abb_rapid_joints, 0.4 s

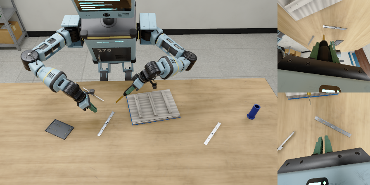R joints 119 40 -102 99 -75 53 -54, 521 -101 846, 0 49 -87, 96 23 13, 8. L joints 99 48 -61 111 102 -74 124, 478 114 959, -2 -63 -78, 91 -34 25, 29. Torso joints 375. Base. Camera 1349 127 1871, -68 3 -73, 5 100 0
T_ROB_R: MoveAbsJ [118.6,40.4,-102.3,99.3,-74.5,52.9,-53.7], vmax, fine, tool0;
T_ROB_R: g_MoveTo 8.0;
T_ROB_L: MoveAbsJ [99.0,47.7,-61.1,111.3,102.3,-74.2,124.2], vmax, fine, tool0;
T_ROB_L: g_MoveTo 29.4;
Set_torso [374.7];
Set_base [0.0,0.0,0.0];

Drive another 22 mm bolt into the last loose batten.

T_ROB_R: MoveAbsJ [119.9,39.2,-103.3,86.7,-77.8,66.8,-82.5], vmax, fine, tool0;
T_ROB_R: g_MoveTo 9.0;
T_ROB_L: MoveAbsJ [106.3,52.5,-60.7,118.9,101.4,-91.8,101.0], vmax, fine, tool0;
T_ROB_L: g_MoveTo 0.4;
Set_base [0.0,0.1,0.0];
